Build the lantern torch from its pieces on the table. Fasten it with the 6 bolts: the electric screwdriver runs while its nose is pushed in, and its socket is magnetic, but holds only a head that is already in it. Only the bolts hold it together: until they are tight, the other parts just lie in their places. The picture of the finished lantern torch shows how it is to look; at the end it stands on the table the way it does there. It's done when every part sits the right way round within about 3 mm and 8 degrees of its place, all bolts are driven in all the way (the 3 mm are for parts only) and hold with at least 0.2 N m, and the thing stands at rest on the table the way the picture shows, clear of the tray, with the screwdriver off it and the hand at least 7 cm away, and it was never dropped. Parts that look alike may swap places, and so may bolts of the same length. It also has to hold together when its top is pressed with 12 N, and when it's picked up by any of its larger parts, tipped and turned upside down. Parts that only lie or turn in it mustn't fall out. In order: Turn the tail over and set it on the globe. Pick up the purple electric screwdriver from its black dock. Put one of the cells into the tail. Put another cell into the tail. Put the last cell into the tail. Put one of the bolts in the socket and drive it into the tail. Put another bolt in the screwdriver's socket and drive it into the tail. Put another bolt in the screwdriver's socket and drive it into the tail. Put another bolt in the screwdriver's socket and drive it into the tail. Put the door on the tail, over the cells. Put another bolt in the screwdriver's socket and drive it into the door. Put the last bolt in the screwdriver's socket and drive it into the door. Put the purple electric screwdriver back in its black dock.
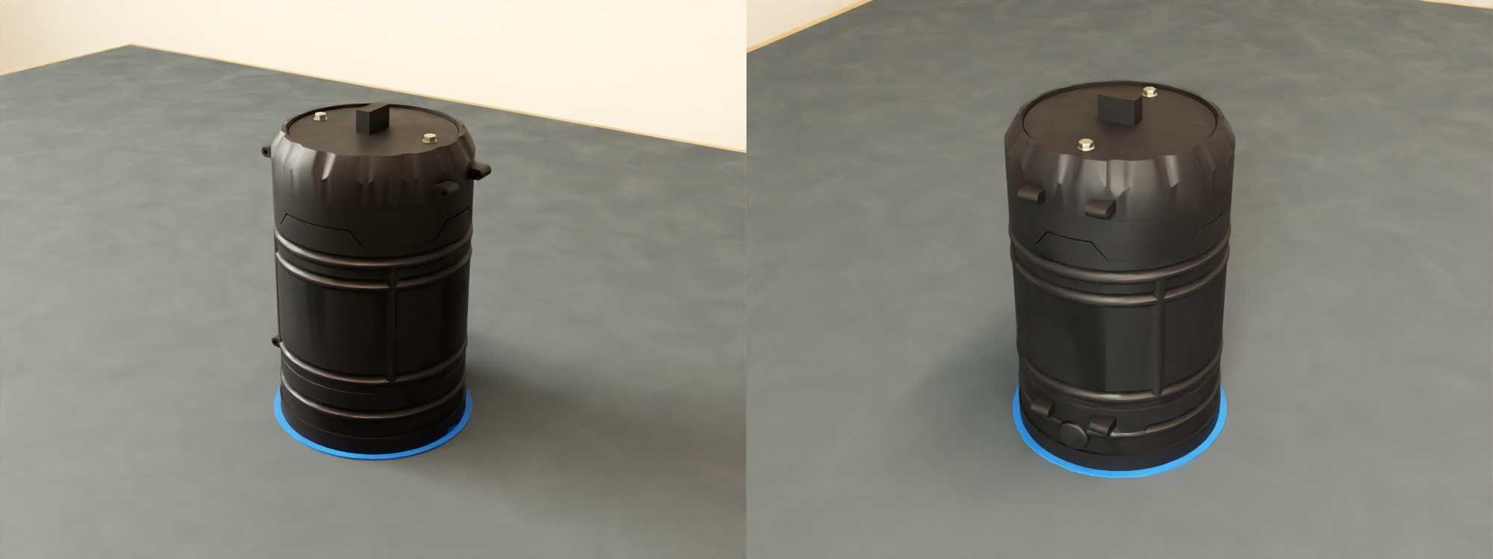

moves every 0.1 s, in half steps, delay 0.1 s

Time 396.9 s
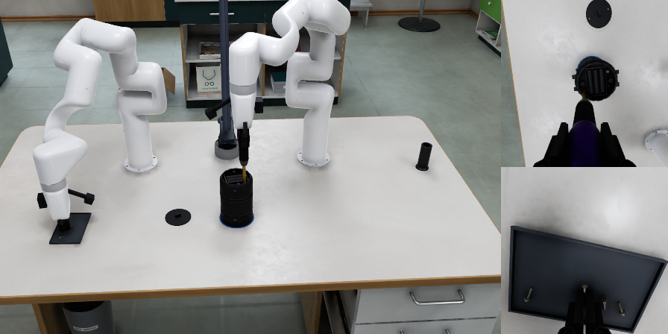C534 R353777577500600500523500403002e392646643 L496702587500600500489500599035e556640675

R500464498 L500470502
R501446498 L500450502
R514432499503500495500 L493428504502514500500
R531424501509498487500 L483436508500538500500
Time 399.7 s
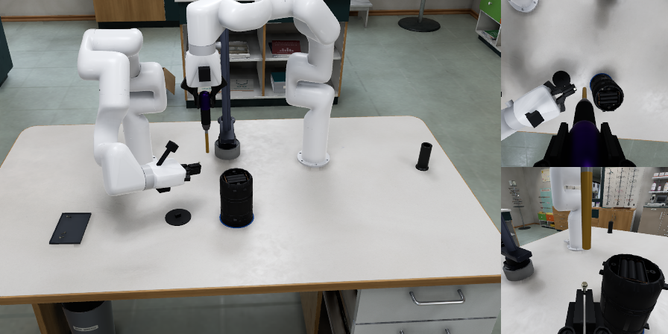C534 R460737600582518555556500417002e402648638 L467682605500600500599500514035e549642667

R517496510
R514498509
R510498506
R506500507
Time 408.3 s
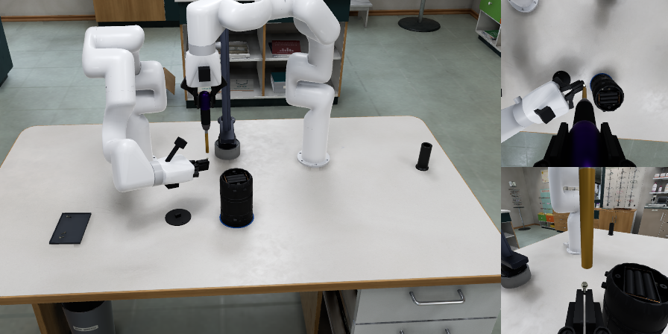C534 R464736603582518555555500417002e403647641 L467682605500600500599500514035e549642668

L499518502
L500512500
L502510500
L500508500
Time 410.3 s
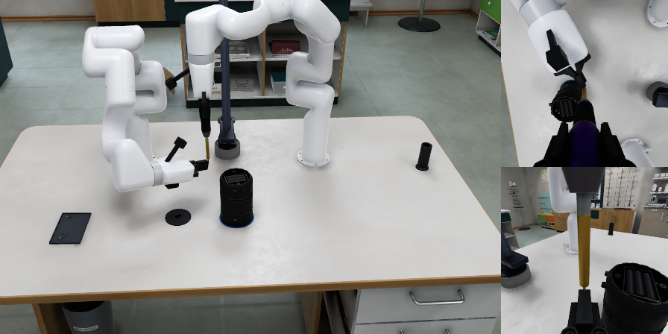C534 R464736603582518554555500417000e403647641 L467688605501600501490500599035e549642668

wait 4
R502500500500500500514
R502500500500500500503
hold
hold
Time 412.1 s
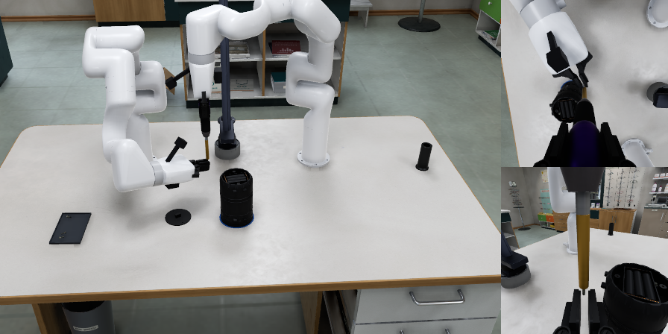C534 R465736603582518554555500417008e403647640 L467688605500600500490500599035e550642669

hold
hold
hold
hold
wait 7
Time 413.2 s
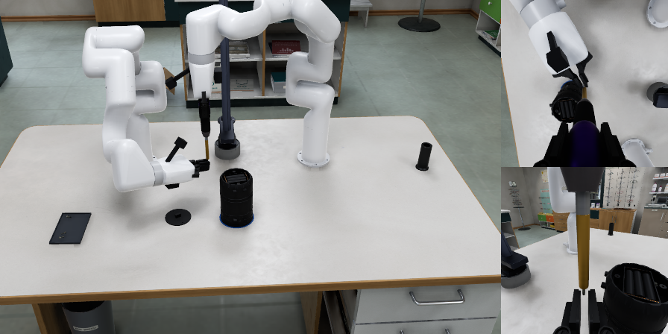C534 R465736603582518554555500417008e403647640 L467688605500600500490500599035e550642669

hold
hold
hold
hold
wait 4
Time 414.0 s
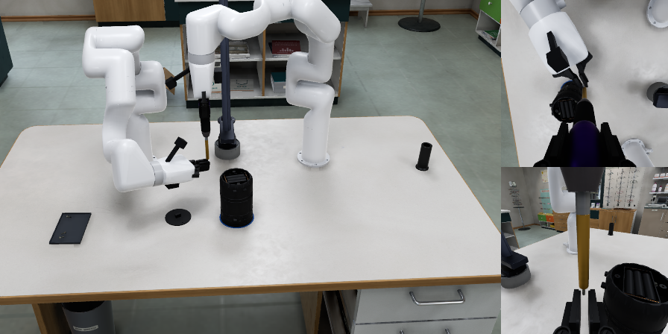C534 R465736603582518554555500417008e403647640 L467688605500600500490500599035e550642669

hold
hold
hold
hold
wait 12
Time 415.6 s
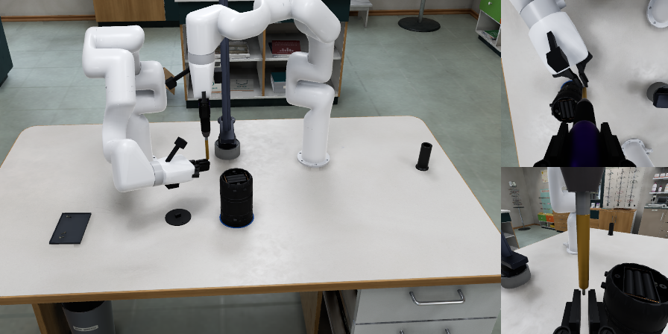C534 R465736603582518554555500417008e403647640 L467688605500600500490500599035e550642669

hold
hold
hold
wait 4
R496500499 L500496500
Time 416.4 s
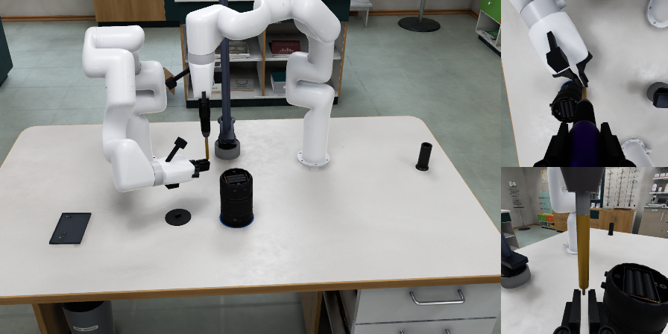C534 R465736603582518554555500417008e403647640 L467688605500600500490500599035e550642669

R486498491 L500484502
R473494482 L503470497
R458490471500502502500 L511458487
R447490465506502509506 L526462471
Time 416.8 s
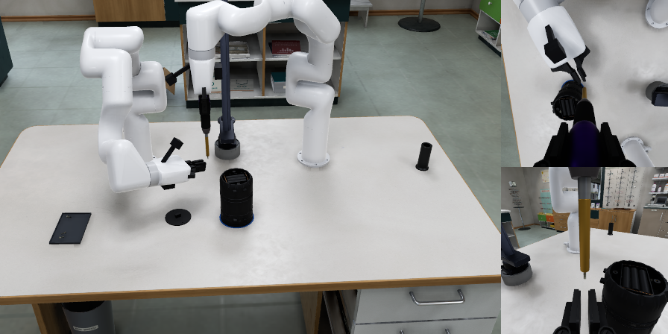C534 R459735600582519554555500417008e402648639 L467683604500600500490500599035e549642668

R435492460518506522500 L548480450
R434496464530510538500 L561500436
R436498472536514547500 L563516436
R442502479537518551500 L555520446
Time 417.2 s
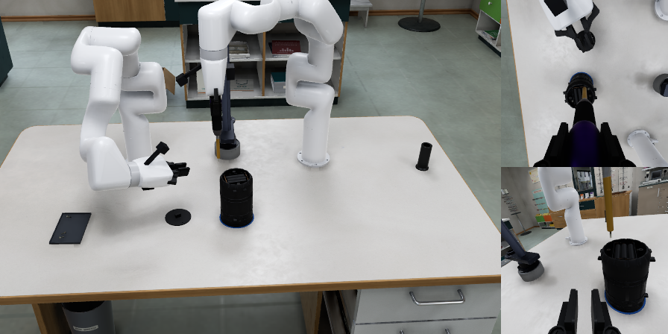C534 R445733592580529552545529415014e399647640 L479682592500600500490500599035e551642666

R445508484537522553500 L543526457
R444510489539524552500 L533530467
R445514493537526551500 L517530484
R443516493535528551500 L508526492
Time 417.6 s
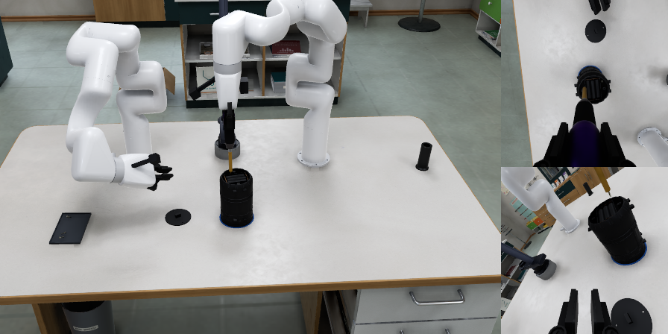C534 R434736590575544549513563423014e398646643 L486688585500600500490500599035e552642666

R441518496535532551500 L501522498
R440520500535534551500 L501518498
R442520499532536550500 L500514500
R445520501532538548500 L500510500
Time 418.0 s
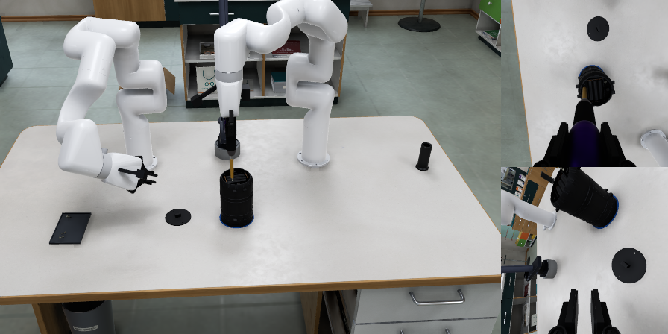C534 R421740589568559544469577444014e397644648 L486693585500600500490500599035e553642667

R445522501530542548500 L500508500
R445524501528542547500 L498506500
R447524502525544545500 L498504500
R443524503525548545500
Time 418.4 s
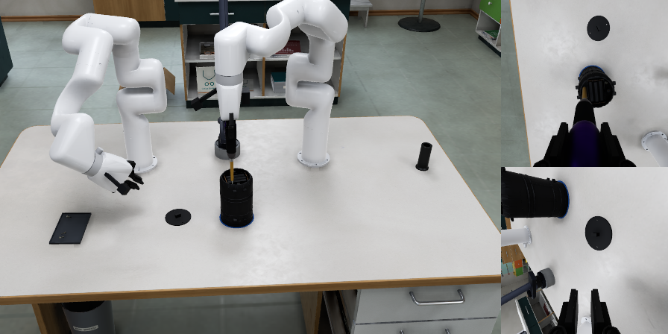C534 R409745590558572538431568477014e396642653 L486694585500600500490500599035e553642667

R445522503523548544500 L500500500
R446524505522550542500
R445524503518552541500
R446524505518554539500
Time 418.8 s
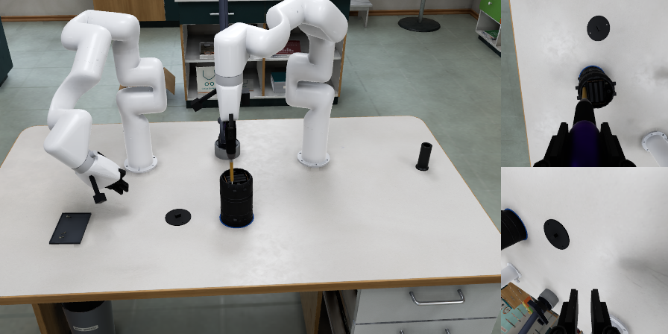C534 R397750590547583531412544516014e394641657 L486695585500600500490500599035e553642667

R446524505516556539500
R446524505513558538500
R444526505511558536500
R443524503508560535500
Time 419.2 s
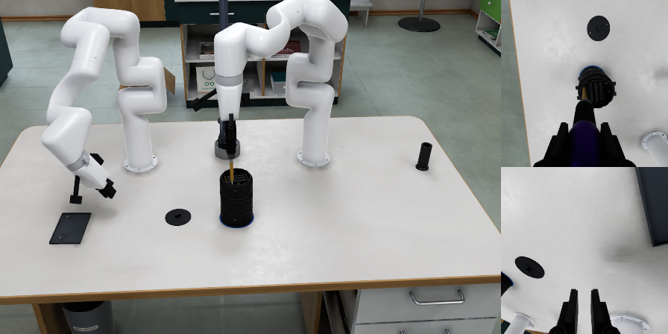C534 R385755591535591522419517556014e393640662 L486695585500600500490500599035e553642667

R446524505508560533500
R445522503505562532500
R445522503503562530500
R445522503499562529500
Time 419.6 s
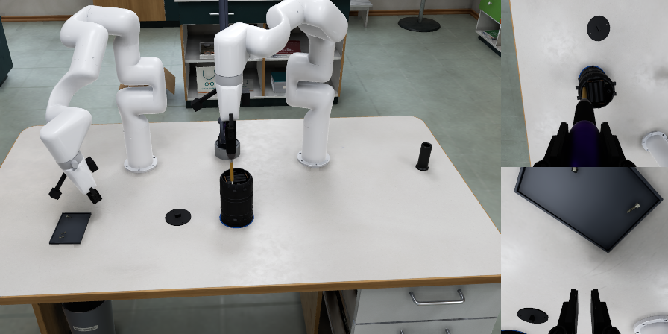C534 R374760592522597514450498587014e393640665 L486695585500600500490500599035e553642667

R447520500498562527500
R451518499497556523500
R456514498494548520500
R465512500495540515500
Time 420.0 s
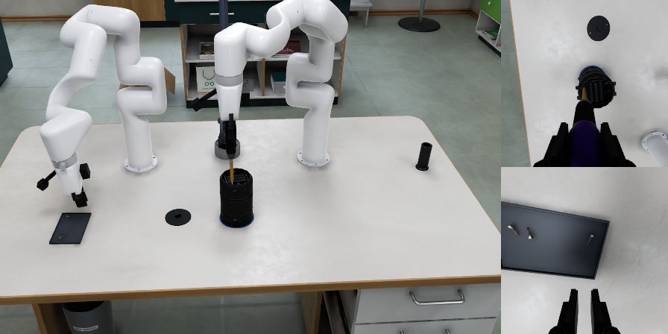C534 R363764592509599506490495599014e392640666 L486695585500600500490500599035e553642667

R473508498495530512500
R480508501496524509500
R484506500498518507500
R487502497497514505500
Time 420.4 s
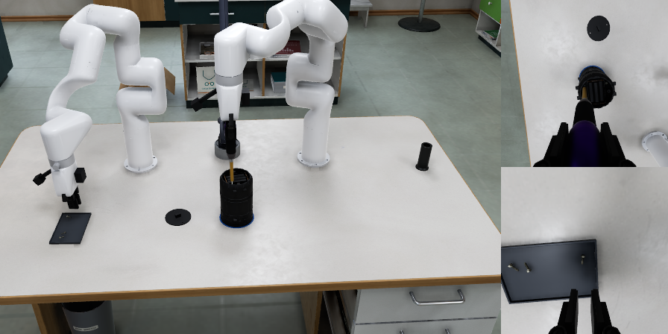C534 R359765592503600502509498600014e392640666 L486695585500600500490500599035e553642667

R489502498499510504500
R492502500499508502500
R494502499499506502500
R494502501499506502500
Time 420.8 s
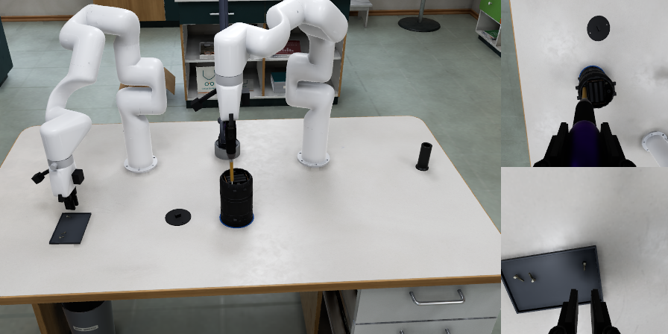C534 R356766591501600500516499599014e392640665 L486695585500600500490500599035e553642667

R496502499
R496502499500502500500
R498502500500502500500
R500500500
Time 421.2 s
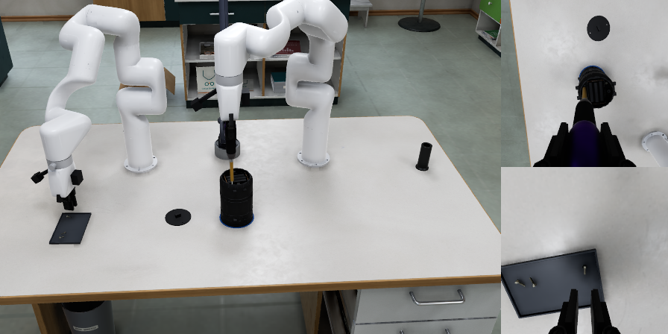C534 R356766591500600500518500598014e392640665 L486695585500600500490500599035e553642667

hold
hold
hold
hold
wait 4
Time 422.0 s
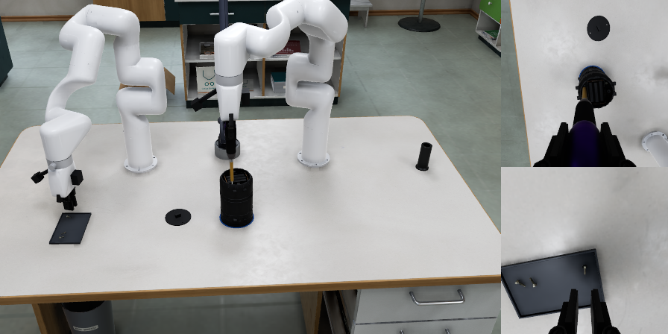C534 R356766591500600500518500598014e392640665 L486695585500600500490500599035e553642667

hold
hold
hold
hold
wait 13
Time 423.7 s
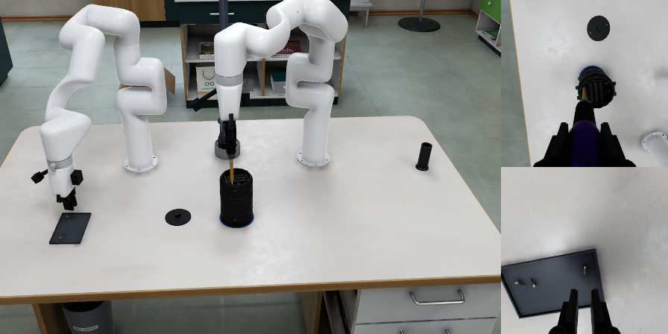C534 R356766591500600500518500598014e392640665 L486695585500600500490500599035e553642667

hold
hold
hold
hold
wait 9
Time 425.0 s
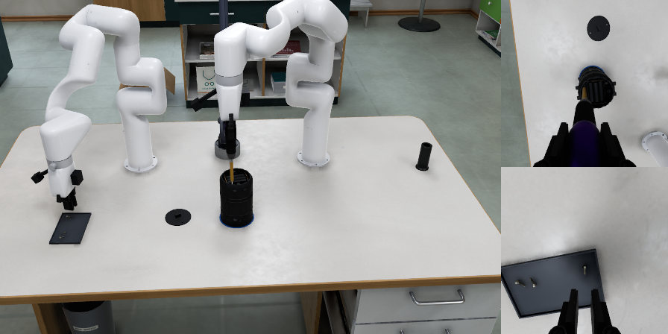C534 R356766591500600500518500598014e392640665 L486695585500600500490500599035e553642667

hold
hold
hold
hold
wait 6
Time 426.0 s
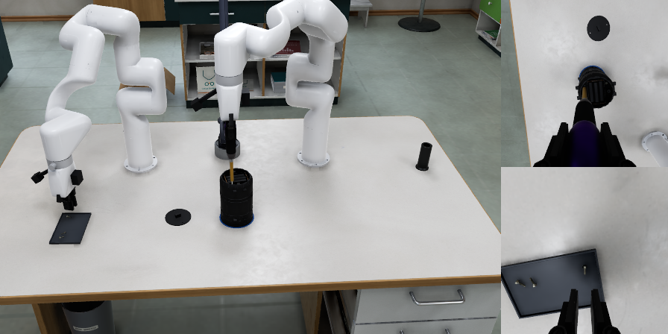C534 R356766591500600500518500598014e392640665 L486695585500600500490500599035e553642667

hold
hold
hold
hold
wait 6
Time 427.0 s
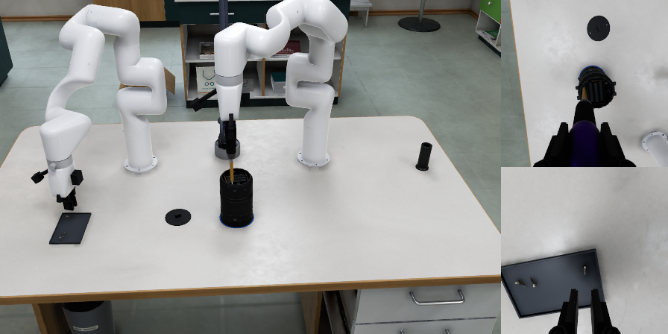C534 R356766591500600500518500598014e392640665 L486695585500600500490500599035e553642667

hold
hold
hold
hold
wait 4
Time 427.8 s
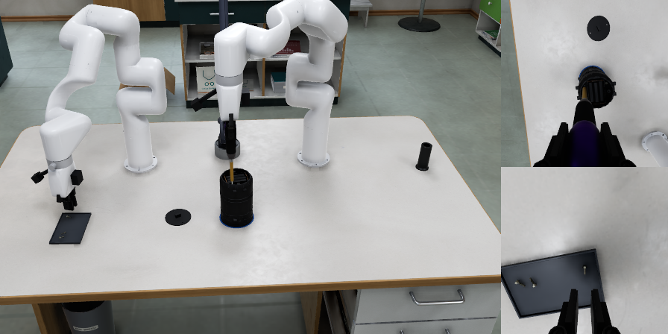C534 R356766591500600500518500598014e392640665 L486695585500600500490500599035e553642667

hold
hold
hold
hold
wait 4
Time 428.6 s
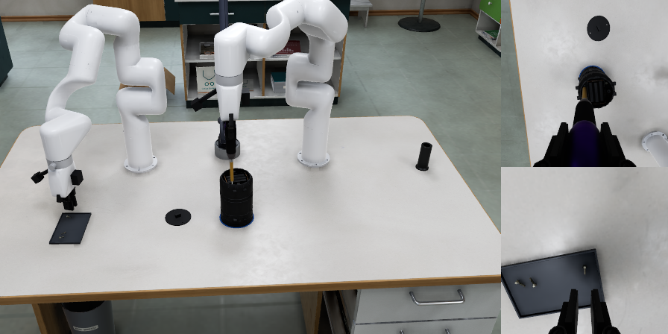C534 R356766591500600500518500598014e392640665 L486695585500600500490500599035e553642667

hold
hold
hold
hold
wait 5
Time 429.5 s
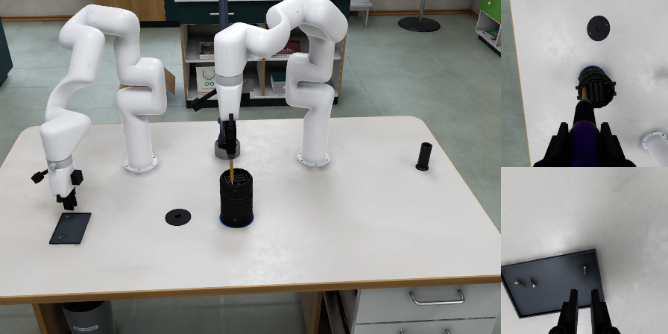C534 R356766591500600500518500598014e392640665 L486695585500600500490500599035e553642667

hold
hold
hold
hold
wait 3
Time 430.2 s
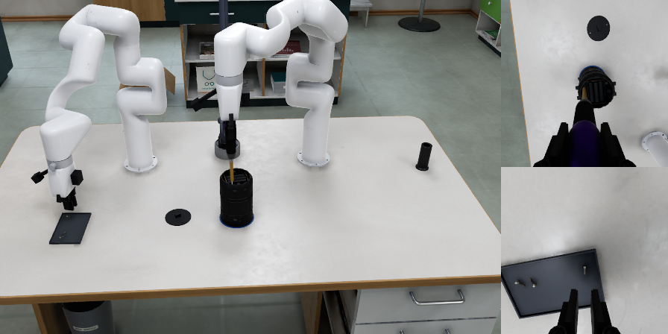C534 R356766591500600500518500598014e392640665 L486695585500600500490500599035e553642667

hold
hold
hold
hold
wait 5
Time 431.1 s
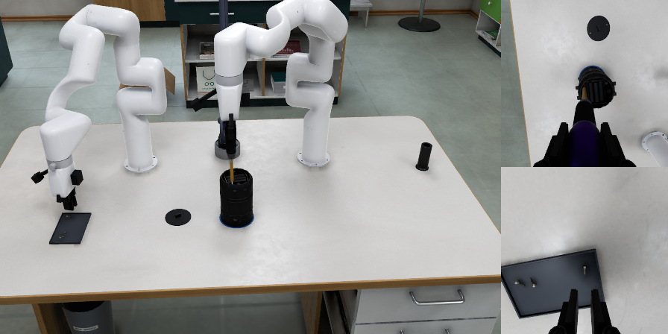C534 R356766591500600500518500598014e392640665 L486695585500600500490500599035e553642667

hold
hold
hold
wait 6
R500506500500500500496
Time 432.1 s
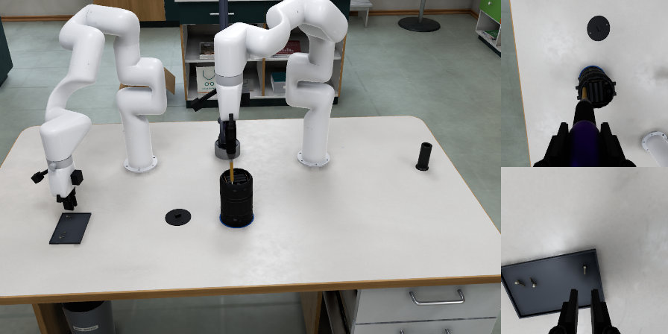C534 R356766591500600500518500598014e392640665 L486695585500600500490500599035e553642667

R500518500
R500528500
R500532500
R500530500
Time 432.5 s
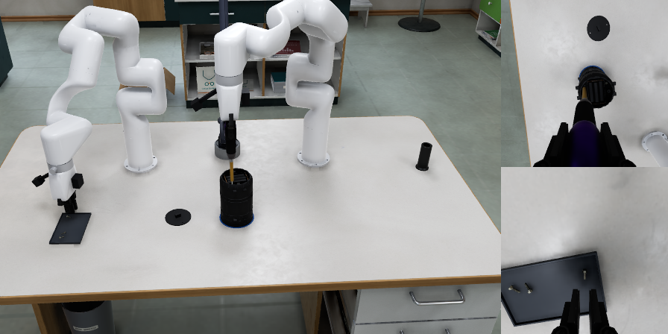C534 R356771591500600500518500598010e392641660 L486695585500600500490500599035e553642667

R500526502500502500500
R500520500
R500516498
R500512500
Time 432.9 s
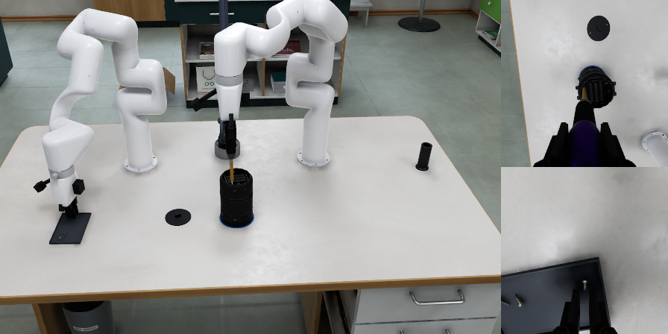C534 R356776591501600500519500598010e392642655 L486695585500600500490500599035e553642667

R500508500
R500506500
R500506500
R500504500
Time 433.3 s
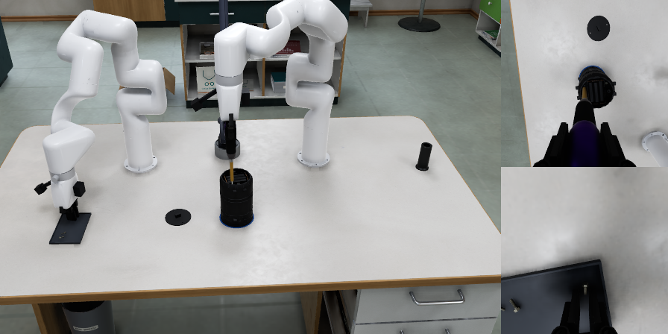C534 R356777591500600500519500598010e392642653 L486695585500600500490500599035e553642667

R500504500500500500495
R500504500500500500495
R500504500500500500495
hold
R500504502500500500494
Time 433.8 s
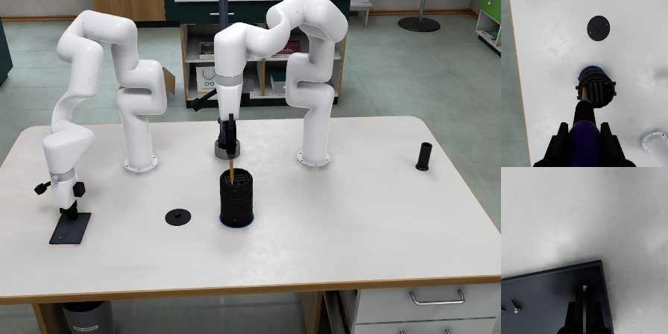C534 R356777591500600500519500598002e392642653 L486695585500600500490500599035e553642667

hold
hold
hold
hold
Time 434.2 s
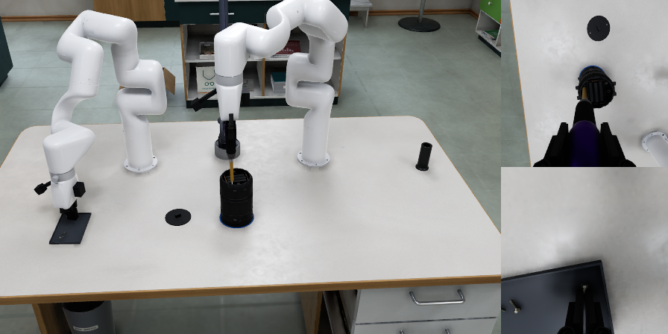C534 R356777591500600500519500598002e392642653 L486695585500600500490500599035e553642667

hold
hold
hold
hold
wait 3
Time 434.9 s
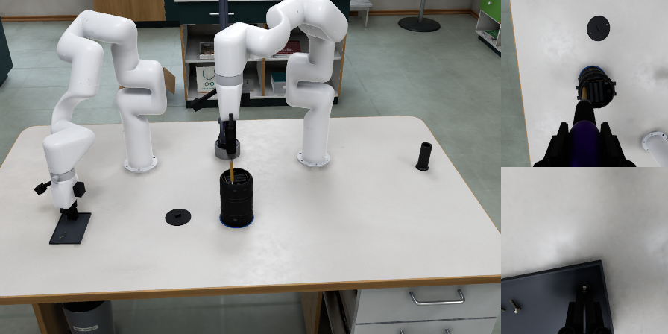C534 R356777591500600500519500598002e392642653 L486695585500600500490500599035e553642667

hold
hold
hold
hold
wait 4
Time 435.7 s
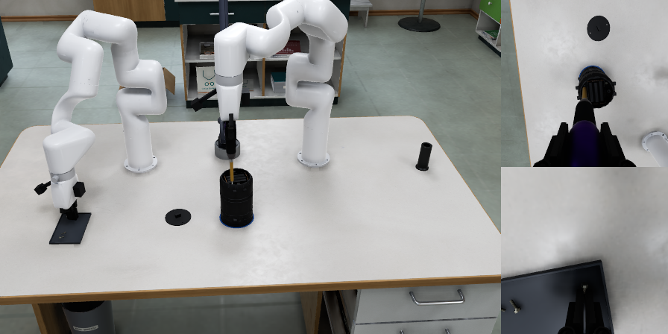C534 R356777591500600500519500598002e392642653 L486695585500600500490500599035e553642667

hold
hold
hold
hold
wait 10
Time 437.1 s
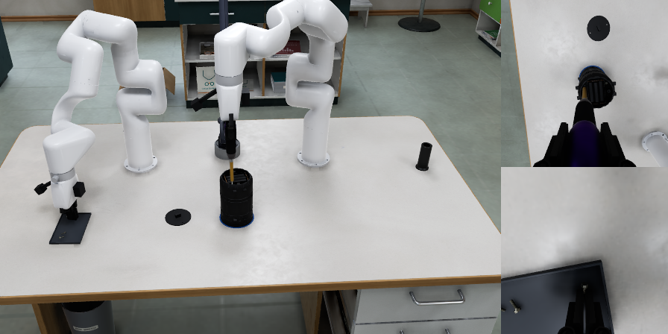C534 R356777591500600500519500598002e392642653 L486695585500600500490500599035e553642667

hold
hold
hold
hold
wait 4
